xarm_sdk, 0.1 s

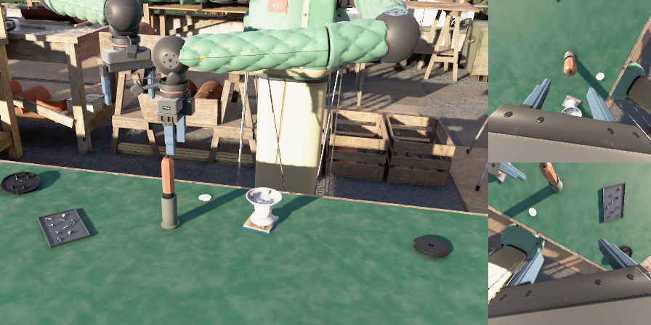R 663 -355 304, 0 0 -100, 71 -70 0, 106. L 763 -202 231, 0 1 -100, -100 -1 0, 70. Base. Camera 1753 143 668, -89 -16 -42, -19 98 3
right.set_servo_cartesian([663.0, -355.0, 304.3, -179.9, -0.2, 45.2])
right.set_gripper_position(820)
left.set_servo_cartesian([762.7, -201.8, 230.9, 179.9, 0.3, -89.3])
left.set_gripper_position(540)
base.move(0.0, 0.0, 0.0)

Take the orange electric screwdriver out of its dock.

right.set_servo_cartesian([660.2, -388.4, 307.5, -180.3, 0.1, 36.7])
left.set_servo_cartesian([763.6, -201.7, 224.2, 180.2, 0.2, -89.3])
base.move(0.0, 0.1, 0.0)
